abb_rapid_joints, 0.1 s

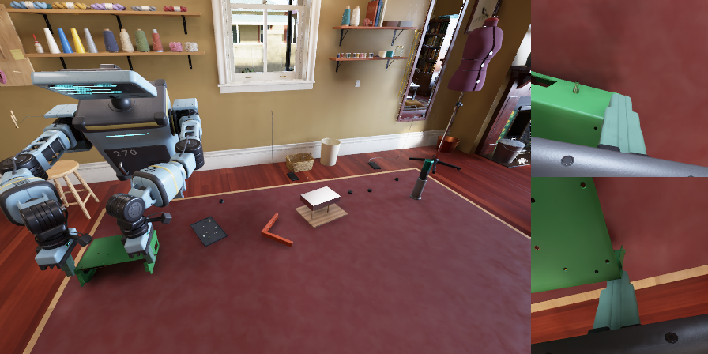R joints 115 8 -86 47 -99 91 -49, 662 -108 83, 0 -6 -100, 100 -2 0, 0. L joints 116 7 -90 44 -96 89 -53, 666 115 82, -1 7 -100, 100 0 -1, 0. Torso joints 362. Base. Camera 1254 348 688, -84 20 -51, 23 97 0
T_ROB_R: MoveAbsJ [114.8,7.7,-86.4,47.2,-98.8,90.6,-49.3], vmax, fine, tool0;
T_ROB_R: g_MoveTo 0.0;
T_ROB_L: MoveAbsJ [115.9,6.9,-89.5,44.1,-95.9,89.4,-52.9], vmax, fine, tool0;
T_ROB_L: g_MoveTo 0.0;
Set_torso [361.8];
Set_base [0.0,0.0,0.0];

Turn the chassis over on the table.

T_ROB_R: MoveAbsJ [113.8,6.7,-86.4,45.9,-98.9,89.0,-50.0], vmax, fine, tool0;
T_ROB_R: g_MoveTo 0.1;
T_ROB_L: MoveAbsJ [115.0,6.1,-89.5,43.1,-96.0,87.9,-53.6], vmax, fine, tool0;
T_ROB_L: g_MoveTo 0.2;
Set_base [0.1,-0.1,0.0];
